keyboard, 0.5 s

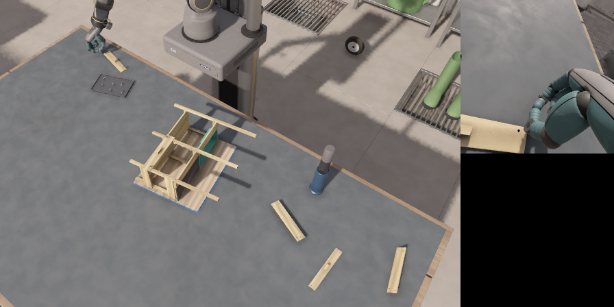R -536 1114 1344, 23 97 -9, -94 20 -26, 0, tips 15 35 90, 16 46 91, 6 37 55. Base. Camera 1138, 1 81 59, 100 -1 0

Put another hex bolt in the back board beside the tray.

> a8 f1 s4 k1 q18 j2
